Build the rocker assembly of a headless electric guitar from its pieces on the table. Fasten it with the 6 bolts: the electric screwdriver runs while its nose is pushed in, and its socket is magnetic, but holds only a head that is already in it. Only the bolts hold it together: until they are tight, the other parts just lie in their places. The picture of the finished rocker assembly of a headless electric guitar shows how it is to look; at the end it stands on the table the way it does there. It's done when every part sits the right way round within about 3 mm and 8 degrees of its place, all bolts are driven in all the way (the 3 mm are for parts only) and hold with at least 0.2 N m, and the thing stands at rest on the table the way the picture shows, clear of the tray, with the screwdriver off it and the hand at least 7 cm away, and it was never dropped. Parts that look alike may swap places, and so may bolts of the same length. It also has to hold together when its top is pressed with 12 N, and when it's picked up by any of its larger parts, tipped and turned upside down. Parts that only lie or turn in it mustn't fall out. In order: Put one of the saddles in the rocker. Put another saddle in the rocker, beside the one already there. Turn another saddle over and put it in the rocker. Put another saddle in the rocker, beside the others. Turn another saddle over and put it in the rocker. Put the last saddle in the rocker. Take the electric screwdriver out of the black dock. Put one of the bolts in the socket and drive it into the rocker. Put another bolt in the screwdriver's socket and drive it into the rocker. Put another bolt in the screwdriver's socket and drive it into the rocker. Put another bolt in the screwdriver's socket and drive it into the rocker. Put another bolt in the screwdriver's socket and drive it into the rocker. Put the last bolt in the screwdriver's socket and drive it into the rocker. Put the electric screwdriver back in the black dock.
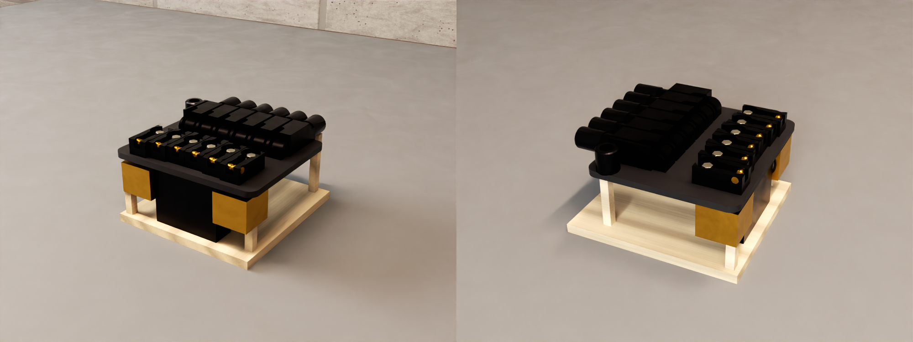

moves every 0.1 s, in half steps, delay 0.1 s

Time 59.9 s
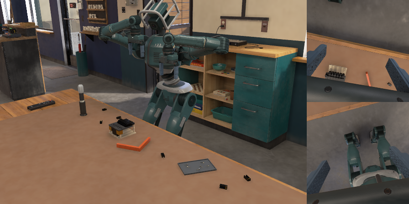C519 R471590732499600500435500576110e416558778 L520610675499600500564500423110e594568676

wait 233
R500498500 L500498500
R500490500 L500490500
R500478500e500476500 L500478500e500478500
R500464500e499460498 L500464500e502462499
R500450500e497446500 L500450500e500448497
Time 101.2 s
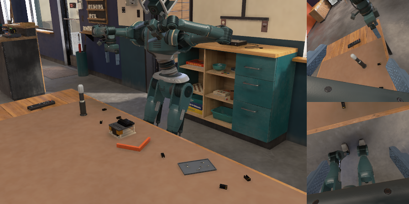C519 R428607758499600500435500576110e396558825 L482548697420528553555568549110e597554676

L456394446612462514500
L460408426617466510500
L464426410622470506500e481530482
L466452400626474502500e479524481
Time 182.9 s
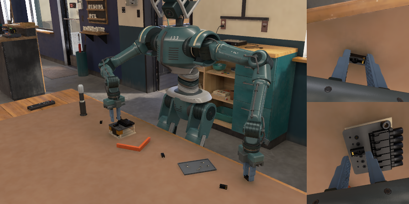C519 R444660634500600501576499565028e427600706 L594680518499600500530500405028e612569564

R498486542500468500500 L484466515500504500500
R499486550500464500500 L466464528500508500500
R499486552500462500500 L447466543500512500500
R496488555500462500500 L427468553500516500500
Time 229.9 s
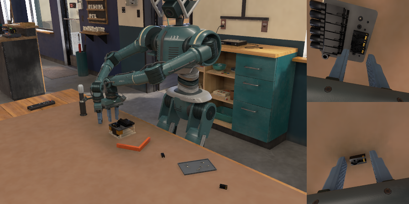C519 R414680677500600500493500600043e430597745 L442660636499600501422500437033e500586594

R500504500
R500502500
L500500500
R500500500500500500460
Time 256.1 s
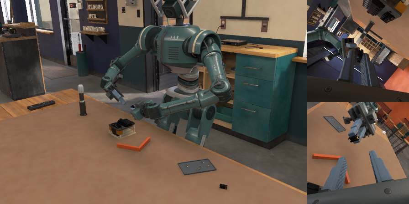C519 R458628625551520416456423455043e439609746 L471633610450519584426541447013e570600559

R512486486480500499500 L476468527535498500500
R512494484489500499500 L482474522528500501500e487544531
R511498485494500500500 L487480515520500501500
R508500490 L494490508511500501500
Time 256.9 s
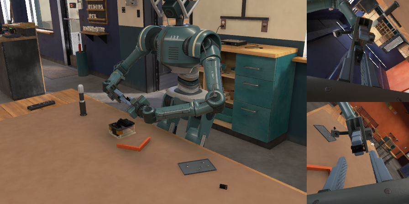C519 R460625622552506415455417467043e444615743 L465625617448492585426554460013e567613567

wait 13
R502500496
R506500489
R511500479
R514498474
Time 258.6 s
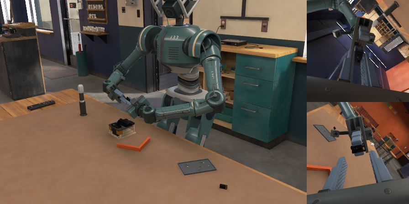C519 R461625621552506415456417467043e444616742 L465625617448493585426554460013e567612567

R517498474
R514500479
R511502485
R508500490
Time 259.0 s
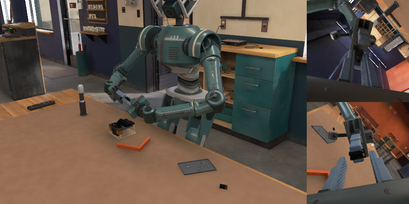C519 R464625616552506415455417467043e443617738 L465625617448493585426554460013e567612567

R503500494
hold
R500500500
R500500500500500500460
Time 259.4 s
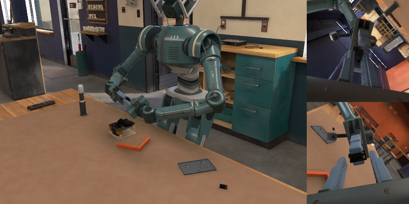C519 R465625614552506415455417467043e443618736 L466625617448493585426554460013e567612567

R500500500500500500460
R500500500500500500460
hold
hold
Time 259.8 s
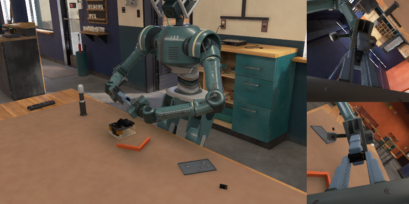C519 R465625614552506415455417467029e443618736 L466625617448493585426554460013e567613567

hold
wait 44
L500500500500500500515
L500500500500500500511
hold
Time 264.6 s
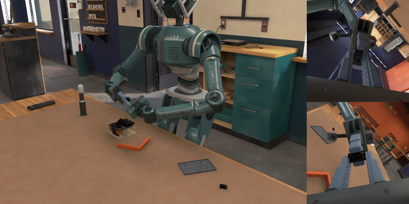C519 R465625614552506415455417467028e443618737 L466625617448493585426554460021e567612567

hold
L501500499
L503500494e507508507
L509502486
L518506473499500499500e521506505
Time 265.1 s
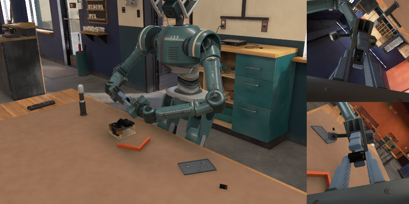C519 R465625614552506415455417467028e443618737 L466625616448493585426554460024e567613568

L531510456493500495500e532502503
R499504501506500500500 L545518443486500491500e544492498
R496508504511500501500 L559526434479500486500
R490514509523502501500e464460505 L566534430474500483500
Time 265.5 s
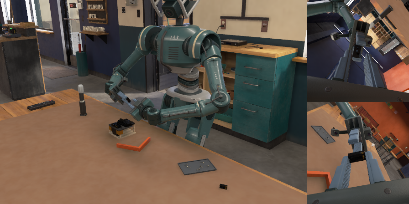C519 R465625615552507415455417466028e443617737 L472627608448499585428555457024e573613568

R484520512530502500500 L569538427471500483500
R481526515534504502500 L570536426470500481500
R481528515537504502500 L570532423470500481500
R481528517540506502500 L570534423470500481500
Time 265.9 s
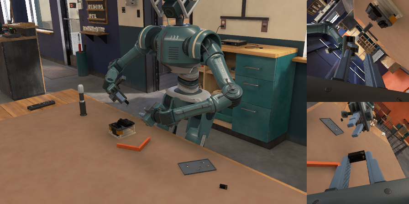C519 R462629617550524417455425451028e435608738 L487635592449523583435554446024e585603563

R481530520541508503500e461440492 L572538421470500481500
R479530522538508503500 L572538419468500480500e532452487
R478528520538510503500 L574534417470500479500
R479526519538510503500 L576534417471500480500
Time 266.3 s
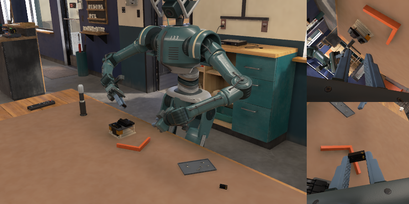C519 R458636621545548425454440435028e427597736 L502642575454547575443548434024e593593561

R478526517538512503500 L578534419470500481500
R479528519537512505500 L576532417468500480500
R481528520536512507500 L572532416468500480500
R481526520536514507500 L571532414470500481500
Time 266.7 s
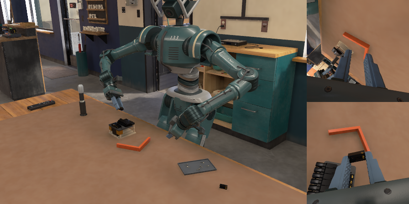C519 R453642625538568437449458425028e424591733 L518649558462569562449540424024e599586560

R478524520536516507500 L569532416471500480500
R478526520536516507500 L572532419468500480500
R478524520535516509500e490484468 L573532420468500480500
R479524522533516510500 L573532420470498481500
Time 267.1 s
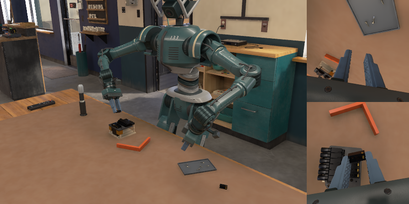C519 R449647629528584454443476422028e422588728 L533656540473585545454529416024e601582560

R479524522533518510500 L574532417470498481500
R478524523532518512500 L572532416468500480500
R475522523532518514500 L571532414468500480500
R478522523532518514500 L571532412470498481500e493500495
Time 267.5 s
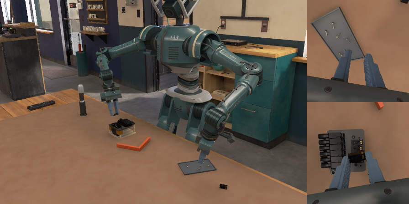C519 R444653634516595473434490425028e421586721 L549662522485596524458516411024e602581561

R478522520531518513500 L569532419471498483500
R481526517526516514500 L557530435477500486500
R487528515521512511500 L540530461483500491500
R492528510514508506500 L522524480
